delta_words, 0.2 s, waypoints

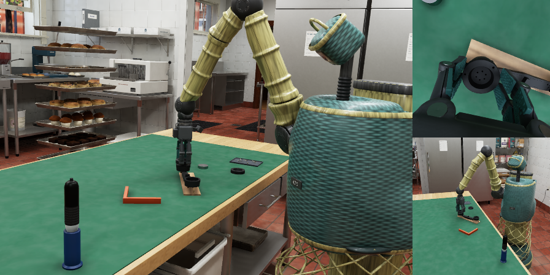R -74 442 1718, 1 100 1, 20 1 -98, 64. Base. Camera 523, 1 20 98, 100 -5 0

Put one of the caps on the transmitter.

R right 1 down 3 close 10 B500500500
